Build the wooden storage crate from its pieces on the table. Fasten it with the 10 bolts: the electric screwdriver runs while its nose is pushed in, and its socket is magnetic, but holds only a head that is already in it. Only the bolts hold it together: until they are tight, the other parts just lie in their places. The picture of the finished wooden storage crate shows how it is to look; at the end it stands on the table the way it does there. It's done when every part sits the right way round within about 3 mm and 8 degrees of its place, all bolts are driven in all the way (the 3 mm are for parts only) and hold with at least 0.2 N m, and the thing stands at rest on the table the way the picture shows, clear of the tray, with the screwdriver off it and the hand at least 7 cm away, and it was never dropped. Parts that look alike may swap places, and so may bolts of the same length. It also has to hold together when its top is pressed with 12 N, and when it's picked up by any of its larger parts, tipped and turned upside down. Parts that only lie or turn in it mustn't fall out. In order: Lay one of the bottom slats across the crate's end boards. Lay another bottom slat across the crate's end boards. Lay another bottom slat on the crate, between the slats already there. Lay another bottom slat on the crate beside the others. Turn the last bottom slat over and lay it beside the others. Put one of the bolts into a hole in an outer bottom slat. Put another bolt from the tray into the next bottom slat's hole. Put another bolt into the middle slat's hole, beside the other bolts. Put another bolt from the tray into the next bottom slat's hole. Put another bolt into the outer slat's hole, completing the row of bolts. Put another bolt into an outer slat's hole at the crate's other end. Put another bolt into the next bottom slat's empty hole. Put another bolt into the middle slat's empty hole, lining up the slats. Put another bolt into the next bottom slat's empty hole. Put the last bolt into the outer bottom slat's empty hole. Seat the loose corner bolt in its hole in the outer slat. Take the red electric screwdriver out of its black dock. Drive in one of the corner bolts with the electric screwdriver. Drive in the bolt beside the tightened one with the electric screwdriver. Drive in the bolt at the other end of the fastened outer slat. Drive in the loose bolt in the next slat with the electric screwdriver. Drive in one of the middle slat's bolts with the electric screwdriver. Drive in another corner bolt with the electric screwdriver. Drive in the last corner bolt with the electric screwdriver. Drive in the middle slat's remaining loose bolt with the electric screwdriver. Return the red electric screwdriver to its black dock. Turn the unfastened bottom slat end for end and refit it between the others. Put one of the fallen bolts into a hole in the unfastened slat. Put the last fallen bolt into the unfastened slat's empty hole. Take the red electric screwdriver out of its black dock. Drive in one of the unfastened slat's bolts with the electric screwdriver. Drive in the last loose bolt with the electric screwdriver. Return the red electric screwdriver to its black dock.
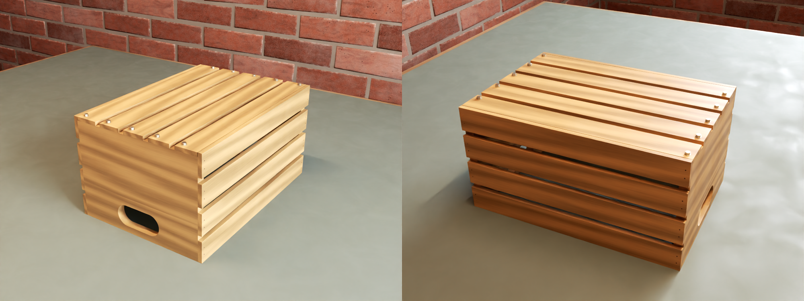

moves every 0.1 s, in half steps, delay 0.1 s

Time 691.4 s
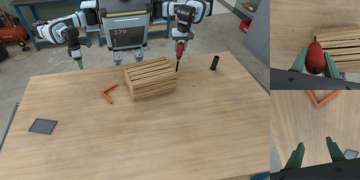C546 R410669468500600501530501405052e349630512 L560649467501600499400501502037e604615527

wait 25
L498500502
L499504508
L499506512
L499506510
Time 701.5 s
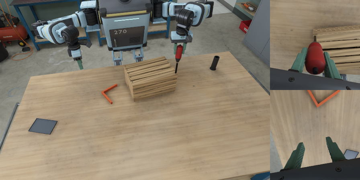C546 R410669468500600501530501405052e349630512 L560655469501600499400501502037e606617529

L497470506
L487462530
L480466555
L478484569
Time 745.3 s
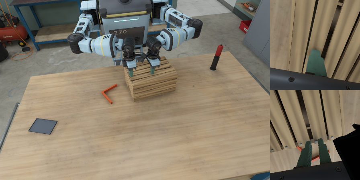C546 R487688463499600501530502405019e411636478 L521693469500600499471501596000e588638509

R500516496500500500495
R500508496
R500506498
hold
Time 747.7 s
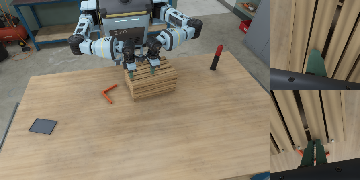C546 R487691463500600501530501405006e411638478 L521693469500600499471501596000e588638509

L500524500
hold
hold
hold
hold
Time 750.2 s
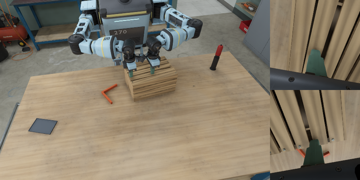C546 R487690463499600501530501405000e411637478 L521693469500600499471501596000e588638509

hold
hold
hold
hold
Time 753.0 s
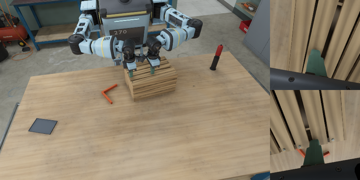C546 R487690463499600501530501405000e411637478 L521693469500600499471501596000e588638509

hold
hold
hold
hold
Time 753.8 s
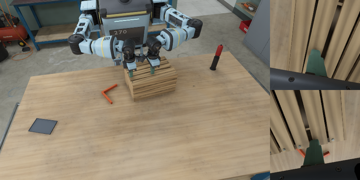C546 R487690463499600501530501405000e411637478 L521693469500600499471501596000e588638509

hold
hold
hold
hold
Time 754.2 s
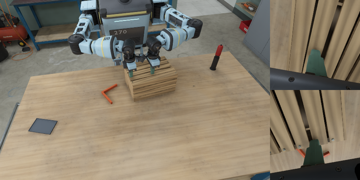C546 R487690463499600501530501405000e411637478 L521693469500600499471501596000e588638509

hold
hold
hold
hold
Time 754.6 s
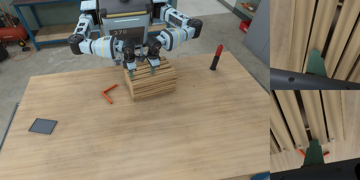C546 R487690463499600501530501405000e411637478 L521693469500600499471501596000e588638509

R500502496500500500514
R500502496500500500510
hold
hold
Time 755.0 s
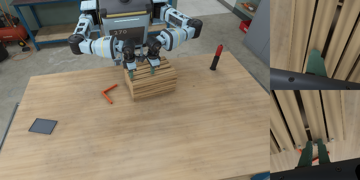C546 R487690463499600501530501405010e411637478 L521693469500600499471501596000e588638509

hold
hold
R500504498
hold
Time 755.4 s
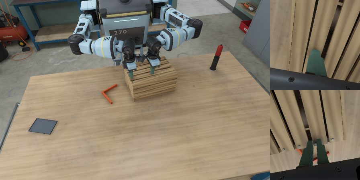C546 R487690463499600501530501405010e411637478 L521693469500600499471501596000e588638509

R502504498
hold
hold
R500502496
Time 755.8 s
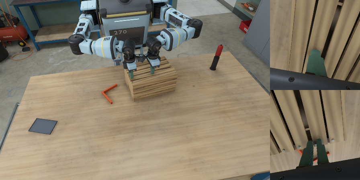C546 R487691463499600501530501405010e411638478 L521693469500600499471501596000e588638509

hold
hold
R500504498
R500508498
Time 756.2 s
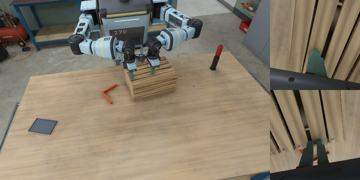C546 R487691463499600501530501405010e411638478 L521693469500600499471501596000e588638509

R500514498
R500516498
R500520498
hold
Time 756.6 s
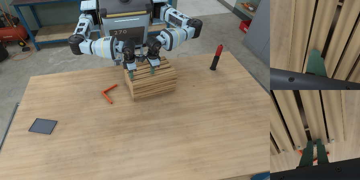C546 R487691463500600500530500405010e411638478 L521693469500600498471501596000e588638509

hold
hold
R500518498
hold
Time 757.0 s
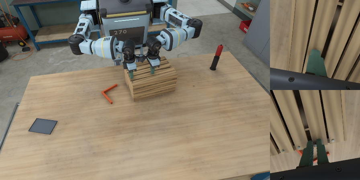C546 R487691463500600500530500405010e411638478 L521693469500600498471501596000e588638509

hold
hold
hold
hold
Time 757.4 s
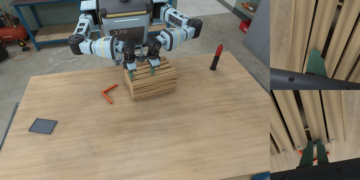C546 R487691463500600500530500405010e411638478 L521693469500600498471501596000e588638509

hold
hold
hold
hold
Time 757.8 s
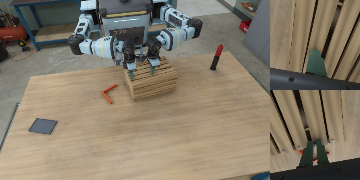C546 R487691463499600500530500405010e411638478 L521693469500600498471501596000e588638509

hold
hold
hold
hold
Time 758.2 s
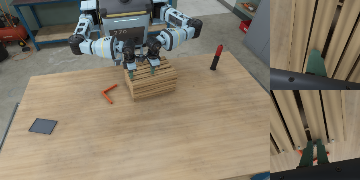C546 R487691463499600500530500405010e411638478 L521693469500600498471501596000e588638509

hold
hold
hold
hold
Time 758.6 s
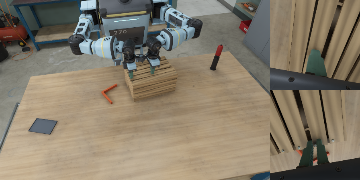C546 R487691463499600500530500405010e411638478 L521693469500600498471501596000e588638509

hold
hold
hold
hold
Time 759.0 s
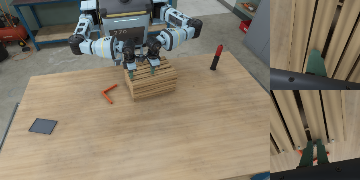C546 R487691463499600500530500405010e411638478 L521693469500600498471501596000e588638509

hold
hold
hold
hold
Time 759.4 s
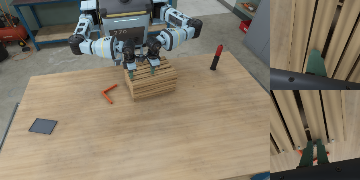C546 R487691463499600500530500405010e411638478 L521693469500600498471501596000e588638509

hold
hold
hold
hold
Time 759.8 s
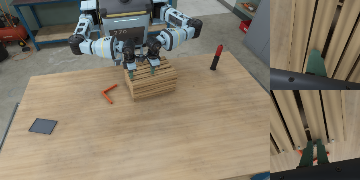C546 R487691463499600500530500405010e411638478 L521693469500600498471501596000e588638509

hold
hold
hold
R500520498
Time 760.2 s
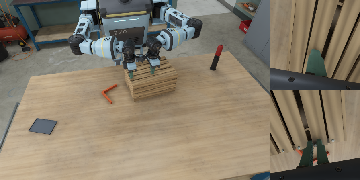C546 R487691463499600500530500405010e411638478 L521693469500600498471501596000e588638509

hold
hold
L500526500
hold
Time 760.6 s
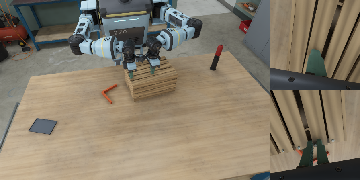C546 R487691463499600500530500405010e411638478 L521693469500600498471502596000e588638509

R500524498
R500530498
R500534498
R500536498
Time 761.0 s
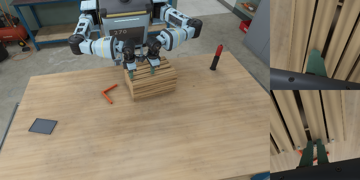C546 R487691463500600500530500405010e411638478 L521693469500600498471502596000e588638509

R500538498
R500540498
hold
hold
R500538498
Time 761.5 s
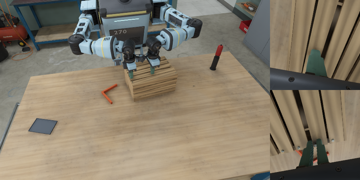C546 R487692463500600499530499405010e411638478 L521693469500600498471502596000e588638509

hold
hold
R500540498
hold
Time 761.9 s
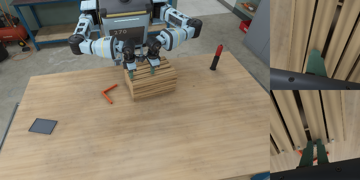C546 R487692463500600499530499405010e411638478 L521693469500600498471502596000e588638509

hold
hold
hold
Re505582507
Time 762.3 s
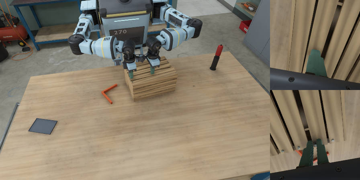C546 R487692463500600499530499405010e411638478 L521693469500600498471502596000e588638509

hold
hold
R500538498
hold
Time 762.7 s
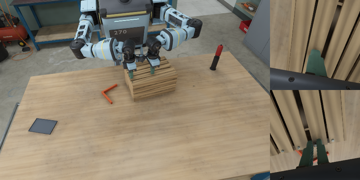C546 R487692463500600499530499405010e412646478 L521693469500600498471502596000e588638509

hold
hold
hold
hold
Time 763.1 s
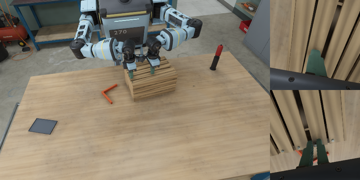C546 R487692463500600499530499405010e412646478 L521693469500600498471502596000e588638509

hold
hold
hold
hold
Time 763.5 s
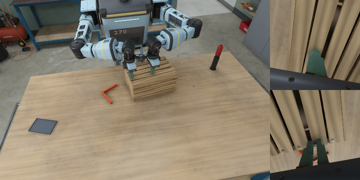C546 R487692463500600499530499405010e412646478 L521693469500600498471502596000e588638509

hold
hold
hold
hold
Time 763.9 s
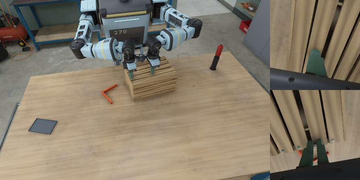C546 R487692463500600499530499405010e412646478 L521693469500600498471502596000e588638509

hold
hold
hold
hold
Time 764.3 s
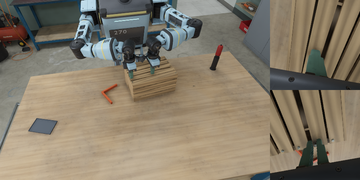C546 R487692463500600499531499405010e412646478 L521693469500600498471502596000e588638509

hold
hold
hold
hold
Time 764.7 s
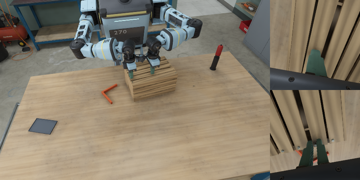C546 R487692463500600499531499405010e412646478 L521693469500600498471502596000e588638509

hold
hold
hold
hold
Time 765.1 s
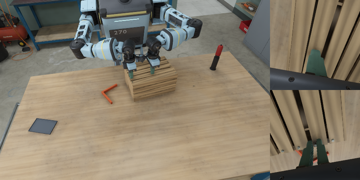C546 R487692463500600499531499405010e412646478 L521693469500600498471502596000e588638509

hold
hold
L500532500
L500536500
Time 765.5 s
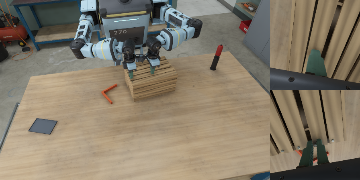C546 R487692463500600499531499405010e412646478 L521693469500600498471502596000e588638509

L500540500
hold
R500540498 L500542500
hold
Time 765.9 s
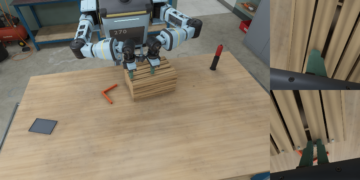C546 R487692463500600499531499405010e412646478 L521693469500600498471502596000e588639509

hold
hold
hold
hold
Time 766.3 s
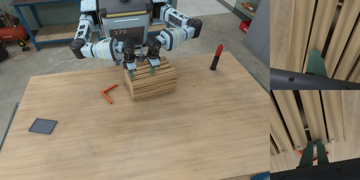C546 R487692463500600499531499405010e412646478 L521693469500600498471502596000e588639509

hold
hold
Le494560503
hold
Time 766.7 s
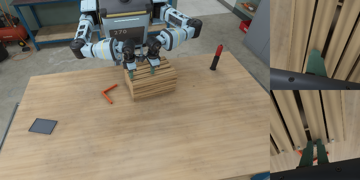C546 R487692463500600499531499405010e412646478 L521693469500600498471502596000e588639509

R500544498508502501500
R500546498510502503500
R500546498512500503500
R500548498512500503500
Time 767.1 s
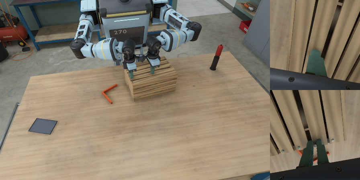C546 R487691463499600500530500405010e412646478 L521693469500600498471502596000e588644510

R500548498506500501500
R500548498498500498500
R500546498494500497500
R500546498496500496500
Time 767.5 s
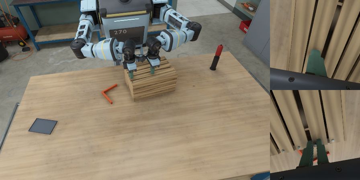C546 R487692463499600499530500405010e412646478 L521693469500600498471502596000e587644509

R500548498504500500500
R500548498512500503500
R500548498519500506500
R500548498519500506500
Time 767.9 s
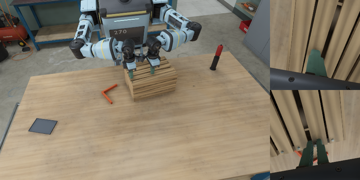C546 R487692463500600497530497405010e411647478 L521693469500600498471502596000e588644510

R500548498510500503500
R500548498500500498500
R500548498496500496500
R500548498494500497500
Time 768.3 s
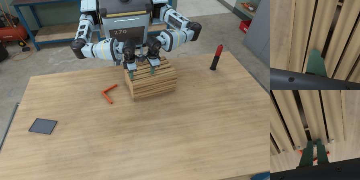C546 R487692463499600500530500405010e412647478 L521693469500600498471502596000e587644509

R500546498502500500500
R500548498512498503500
R500548498514498500500
R500548498512500497500
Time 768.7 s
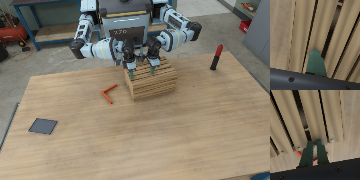C546 R487692463500600497530497405010e411647478 L521693469500600498471502596000e588644510

R500548498508500501500
R500550498503500510500
R500548498505500505500
R500548498509500495500
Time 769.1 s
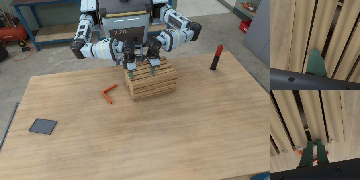C546 R487692463499600498530498405010e412647478 L521693469500600498471502596000e588644510

R500548498508500497500
R500548498505500507500
hold
R500548498506500499500
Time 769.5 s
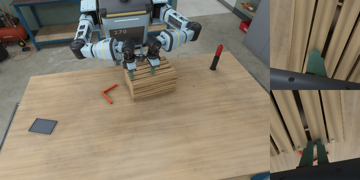C546 R487692463500600498530498405010e412647478 L521693469500600498471502596000e588644510

hold
hold
hold
hold
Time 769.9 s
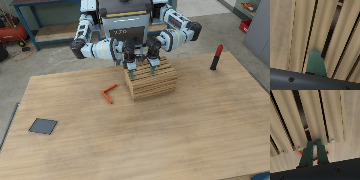C546 R487692463500600498530498405010e412647478 L521693469500600498471502596000e588644510

hold
hold
hold
hold
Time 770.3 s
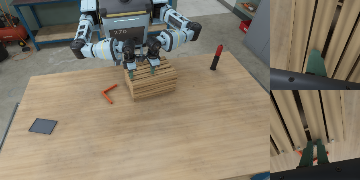C546 R487692463500600498530498405010e412647478 L521693469500600498471502596000e587644510

hold
hold
hold
hold
